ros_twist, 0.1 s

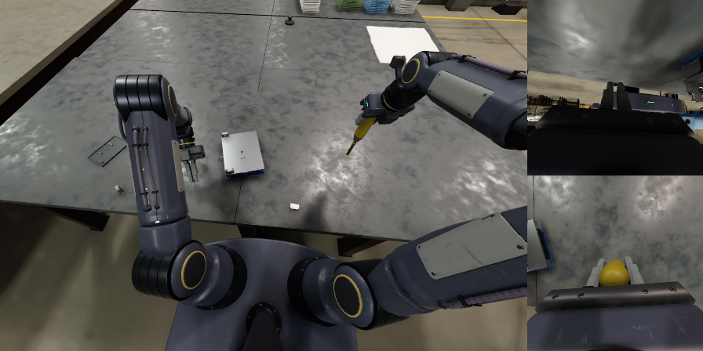R 521 -258 263, 38 7 -92, 16 -99 -1, 34. L 373 308 54, -69 -21 -69, 29 -96 1, 6. Base. Camera 41 7 691, 51 5 -86, 11 -99 0

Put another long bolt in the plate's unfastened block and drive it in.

right_twist: {linear: {x: 0.000, y: 0.000, z: 0.000}, angular: {x: 0.00, y: 0.00, z: 0.00}}
right_gripper: {position: 0.000}
left_twist: {linear: {x: 0.010, y: -0.042, z: 0.068}, angular: {x: 0.16, y: -0.47, z: 0.48}}
left_gripper: {position: 0.000}
cmd_vel: {linear: {x: 0.000, y: 0.000}, angular: {z: 0.00}}
